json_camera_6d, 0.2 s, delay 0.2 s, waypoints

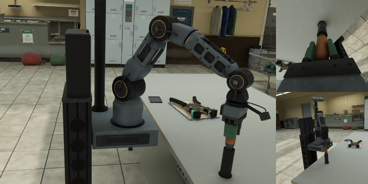R 329 141 955, -5 96 29, -62 20 -76, 34. Base. Camera 567, 5 -96 -29
{"arm": {"position": [0.329, 0.141, 0.955], "rotation": [0.781, 0.214, -0.587, -0.623, 0.197, -0.757], "gripper": 0.034}, "base": [0.000, 0.000, 0.000]}

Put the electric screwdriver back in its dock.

{"arm": {"position": [0.329, 0.144, 0.956], "rotation": [0.779, 0.216, -0.589, -0.625, 0.194, -0.756], "gripper": 0.052}, "base": [0.000, 0.000, 0.000]}
